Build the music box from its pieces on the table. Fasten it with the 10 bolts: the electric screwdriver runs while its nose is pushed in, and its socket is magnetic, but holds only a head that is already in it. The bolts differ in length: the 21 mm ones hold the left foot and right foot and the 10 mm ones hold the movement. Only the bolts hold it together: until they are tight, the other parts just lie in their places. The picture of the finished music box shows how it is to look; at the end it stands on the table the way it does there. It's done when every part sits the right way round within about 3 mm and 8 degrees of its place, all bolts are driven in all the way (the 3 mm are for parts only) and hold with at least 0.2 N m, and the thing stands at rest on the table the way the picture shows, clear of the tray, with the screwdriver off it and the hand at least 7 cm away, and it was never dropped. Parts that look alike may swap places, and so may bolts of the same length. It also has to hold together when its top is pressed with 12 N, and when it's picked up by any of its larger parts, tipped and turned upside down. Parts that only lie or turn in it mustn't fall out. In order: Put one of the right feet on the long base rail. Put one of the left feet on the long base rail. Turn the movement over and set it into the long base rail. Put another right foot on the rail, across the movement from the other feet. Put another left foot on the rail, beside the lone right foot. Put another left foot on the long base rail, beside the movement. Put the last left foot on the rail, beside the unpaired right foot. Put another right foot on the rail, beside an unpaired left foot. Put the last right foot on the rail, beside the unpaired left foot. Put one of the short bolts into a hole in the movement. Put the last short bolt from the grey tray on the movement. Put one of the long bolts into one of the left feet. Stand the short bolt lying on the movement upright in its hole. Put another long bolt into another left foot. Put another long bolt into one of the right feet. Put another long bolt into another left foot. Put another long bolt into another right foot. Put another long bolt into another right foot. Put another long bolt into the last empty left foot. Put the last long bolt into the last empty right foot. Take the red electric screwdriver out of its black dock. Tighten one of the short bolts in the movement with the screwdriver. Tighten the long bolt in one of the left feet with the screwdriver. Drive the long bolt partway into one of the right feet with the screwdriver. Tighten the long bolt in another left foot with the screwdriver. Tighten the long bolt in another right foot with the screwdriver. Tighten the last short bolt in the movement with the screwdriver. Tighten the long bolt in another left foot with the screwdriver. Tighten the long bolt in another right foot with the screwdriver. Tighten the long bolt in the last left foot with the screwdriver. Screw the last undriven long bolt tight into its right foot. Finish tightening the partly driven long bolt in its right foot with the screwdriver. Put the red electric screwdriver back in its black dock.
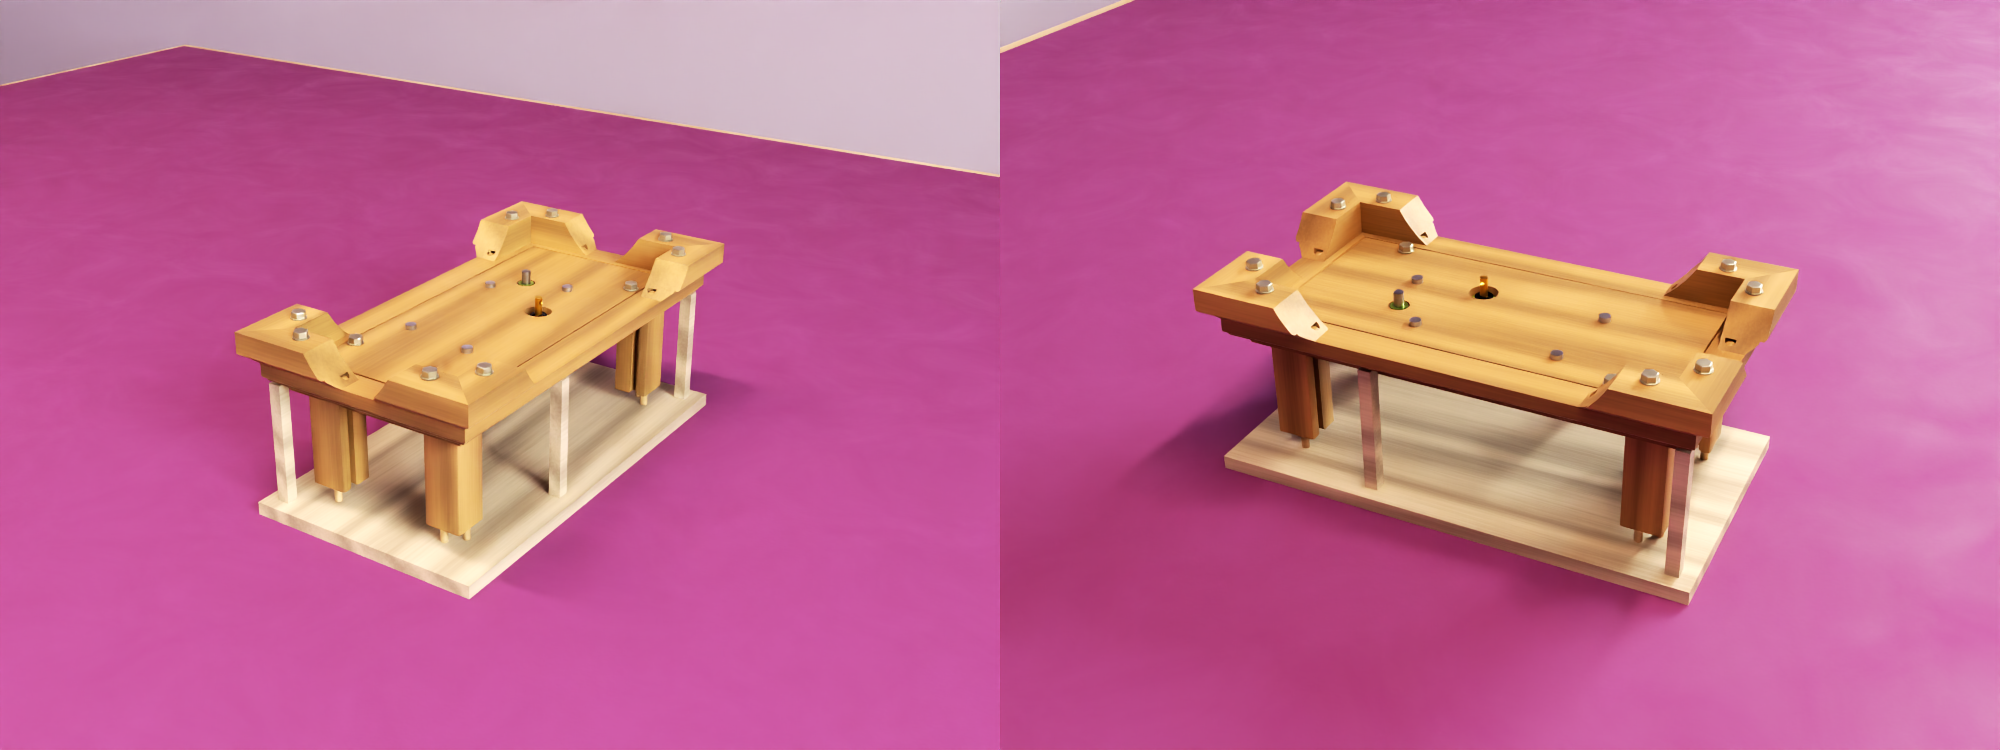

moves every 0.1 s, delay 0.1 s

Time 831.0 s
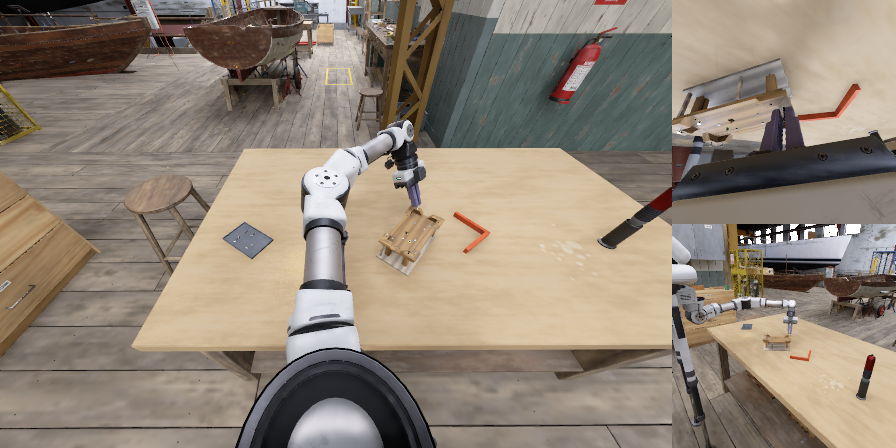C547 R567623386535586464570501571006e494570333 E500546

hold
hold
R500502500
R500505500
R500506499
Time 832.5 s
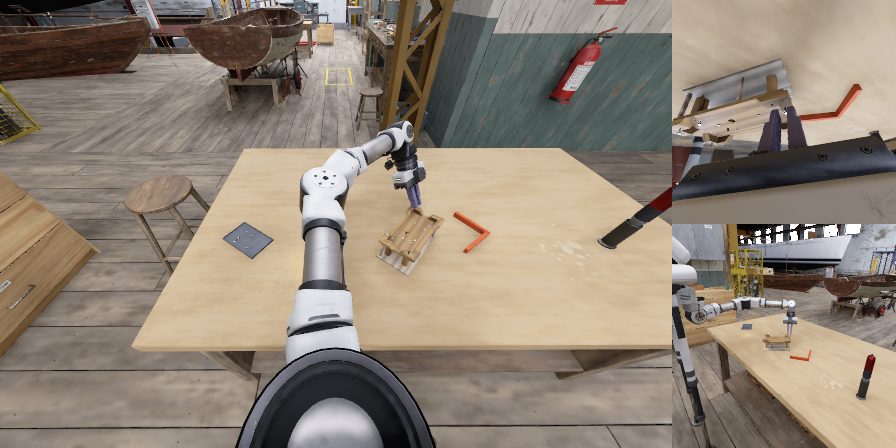C547 R567622385535586464570501571010e494570333 E500546

R499486502
R499491501
hold
hold
hold
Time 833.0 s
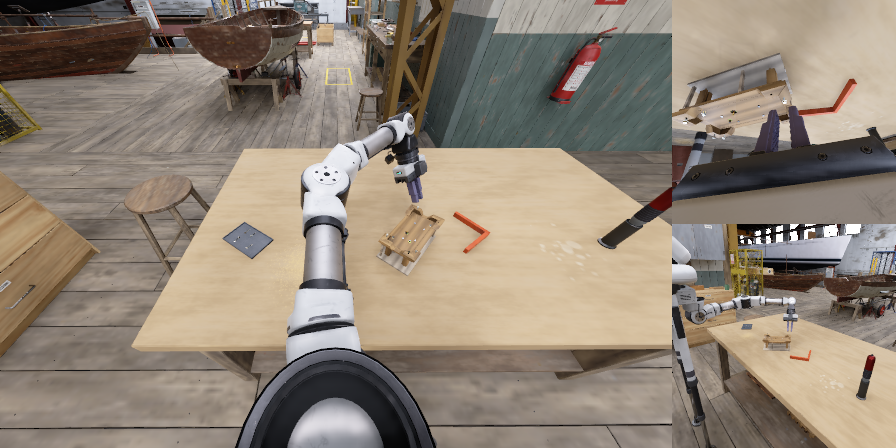C547 R566618386535586464570501571015e494568333 E500546

hold
hold
hold
hold
hold
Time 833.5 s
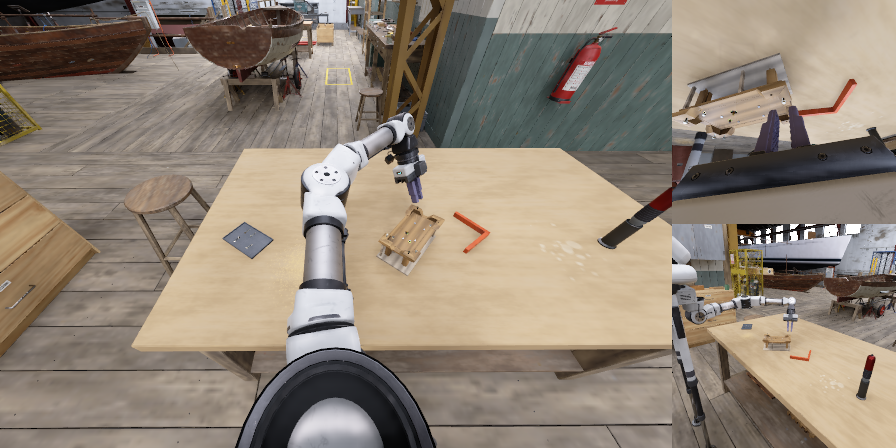C547 R566618386535586464570501571015e494568333 E500546

Re502506501
Re502506501
hold
hold
hold
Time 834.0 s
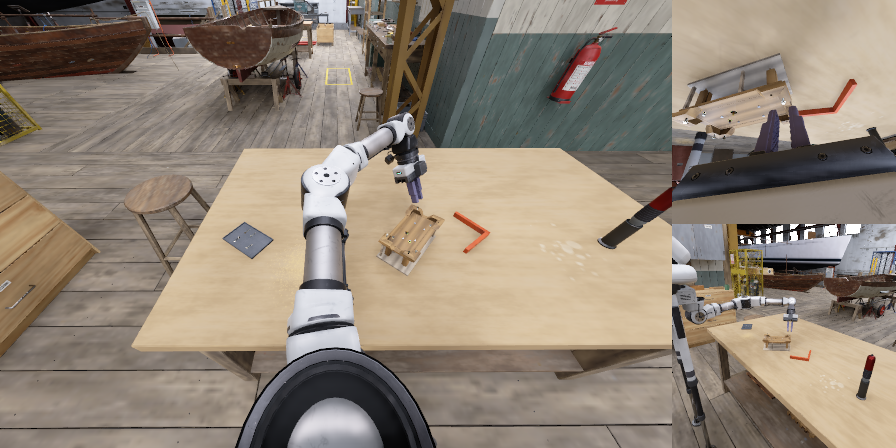C547 R566618386535586464570501571015e494569333 E500546

hold
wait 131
R497497500500501500500
R491490499502502499500
R481485498506503498500
R470485498511505497500e457491493
